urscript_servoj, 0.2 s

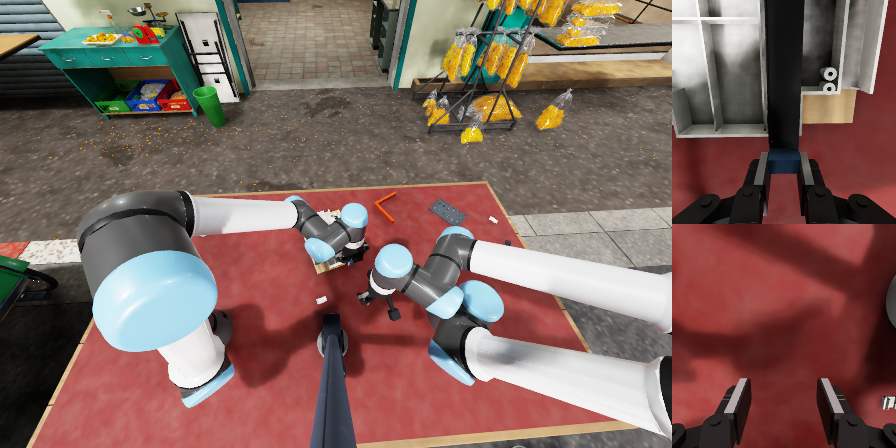R joints 50 -28 146 118 90 33, 113 -145 115, -1 1 -100, -30 95 1, 50. L joints 53 19 112 131 89 -110, 273 -86 66, -2 -2 -100, 31 -95 1, 20. Camera -89 -5 852, 56 -4 -83, -6 -100 0
servoj([0.8759, -0.4938, 2.5504, 2.0568, 1.5669, 0.5685]) # right
rq_move(105) # right
servoj([0.9166, 0.3310, 1.9581, 2.2845, 1.5544, -1.9122]) # left
rq_move(196) # left

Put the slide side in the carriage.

servoj([0.8760, -0.4929, 2.5495, 2.0555, 1.5670, 0.5687]) # right
servoj([0.9187, 0.3401, 1.9566, 2.2853, 1.5668, -1.9005]) # left
rq_move(255) # left
